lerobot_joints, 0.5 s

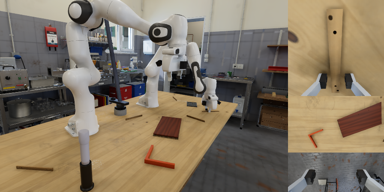R joints 17 -7 5 122 1 65 22, 536 -164 361, 0 0 -100, 0 100 0, 80. L joints -20 30 0 133 -1 17 -155, 537 530 15, 0 0 -100, 69 -72 0, 34. Camera 904 -931 464, -57 79 -23, 81 59 2
{"right_j1.pos": 17.5, "right_j2.pos": -6.9, "right_j3.pos": 4.8, "right_j4.pos": 122.2, "right_j5.pos": 0.6, "right_j6.pos": 64.6, "right_j7.pos": 21.9, "right_grip.pos": 100, "left_j1.pos": -20.0, "left_j2.pos": 29.9, "left_j3.pos": 0.3, "left_j4.pos": 133.4, "left_j5.pos": -0.9, "left_j6.pos": 16.6, "left_j7.pos": -154.7, "left_grip.pos": 43}

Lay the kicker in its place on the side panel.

{"right_j1.pos": 17.5, "right_j2.pos": -6.9, "right_j3.pos": 4.7, "right_j4.pos": 122.2, "right_j5.pos": 0.6, "right_j6.pos": 64.7, "right_j7.pos": 21.9, "right_grip.pos": 100, "left_j1.pos": -20.0, "left_j2.pos": 30.1, "left_j3.pos": 0.3, "left_j4.pos": 133.4, "left_j5.pos": -1.0, "left_j6.pos": 16.5, "left_j7.pos": -154.7, "left_grip.pos": 14}
